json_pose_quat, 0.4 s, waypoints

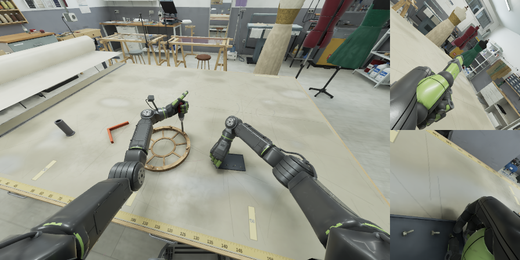R 457 -127 761, -6 4 -100, -81 58 7, 3, tips 17 34 106, 18 60 108, 6 44 74, -10 40 66, -21 39 59. L 657 13 975, -18 -98 -4, -98 18 -5, 0, tips 65 -95 79, 23 -33 64, 5 -30 64, -11 -30 65, -28 -45 76. Base. Head 0 45. Camera 105 -1 1365, 70 0 -71, 0 -100 0
{"right": {"position": [0.457, -0.127, 0.761], "rotation": [0.015, 0.456, -0.889, -0.031], "gripper": 0.003, "thumb": [0.017, 0.034, 0.106], "index": [0.018, 0.060, 0.108], "middle": [0.006, 0.044, 0.074], "ring": [-0.010, 0.040, 0.066], "little": [-0.021, 0.039, 0.059]}, "left": {"position": [0.657, 0.013, 0.975], "rotation": [0.520, 0.449, -0.564, 0.458], "gripper": 0.000, "thumb": [0.065, -0.095, 0.079], "index": [0.023, -0.033, 0.064], "middle": [0.005, -0.030, 0.064], "ring": [-0.011, -0.030, 0.065], "little": [-0.028, -0.045, 0.076]}, "base": [0.000, 0.000, 0.000], "head": [0.001, 0.787]}

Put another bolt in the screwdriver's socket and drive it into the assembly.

{"right": {"position": [0.456, -0.128, 0.755], "gripper": 0.002, "thumb": [0.018, 0.034, 0.106], "index": [0.018, 0.059, 0.108], "ring": [-0.010, 0.041, 0.065], "little": [-0.021, 0.039, 0.060]}, "left": {"position": [0.657, 0.013, 0.973], "rotation": [0.521, 0.450, -0.563, 0.458], "thumb": [0.064, -0.096, 0.079], "index": [0.022, -0.036, 0.061], "middle": [0.005, -0.035, 0.058], "ring": [-0.011, -0.033, 0.059], "little": [-0.029, -0.045, 0.074]}}
